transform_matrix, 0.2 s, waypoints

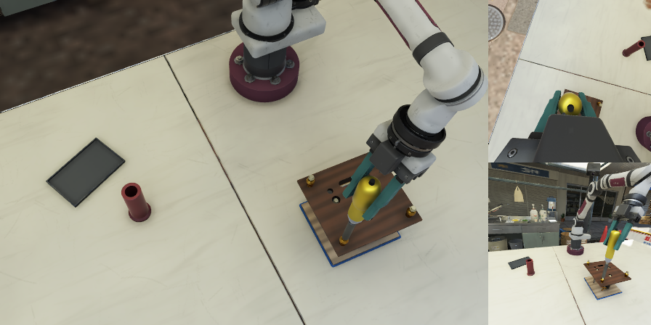R 493 -92 294, 6 -37 -93, -98 -18 0, 34. Camera 719 -395 1005, -45 21 -87, 43 90 0
matrix: 0.167 -0.984 0.063 0.493 -0.913 -0.178 -0.367 -0.092 0.372 0.004 -0.928 0.294; gripper: 0.034

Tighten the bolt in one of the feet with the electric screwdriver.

matrix: 0.166 -0.984 0.064 0.493 -0.913 -0.178 -0.368 -0.093 0.374 0.003 -0.928 0.291; gripper: 0.000
